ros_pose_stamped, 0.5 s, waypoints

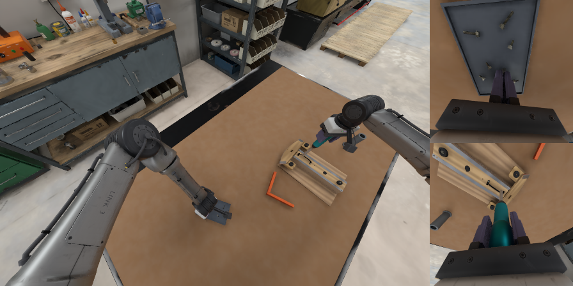R 549 -461 253, 1 0 -100, -1 100 0, 34. L 303 38 15, 0 0 -100, -84 55 0, 2. Base. Head 0 60. Camera 226 0 764, 50 0 -87, 0 -100 0
right_pose: {position: {x: 0.5489, y: -0.4612, z: 0.2530}, orientation: {x: -0.004, y: 1.000, z: 0.001, w: 0.007}}
right_gripper: {position: 0.0340}
left_pose: {position: {x: 0.3034, y: 0.0379, z: 0.0150}, orientation: {x: -0.475, y: 0.880, z: -0.001, w: 0.000}}
left_gripper: {position: 0.0019}
base: {forward: 0.0000, left: 0.0000, turn_left: 0.000}
head: {pan: 0.001, tilt: 1.046}

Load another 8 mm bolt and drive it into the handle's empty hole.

right_pose: {position: {x: 0.5495, y: -0.4618, z: 0.2544}, orientation: {x: -0.004, y: 1.000, z: 0.001, w: 0.007}}
right_gripper: {position: 0.0000}
left_pose: {position: {x: 0.3048, y: 0.0368, z: 0.0145}, orientation: {x: -0.475, y: 0.880, z: -0.002, w: 0.002}}
left_gripper: {position: 0.0000}
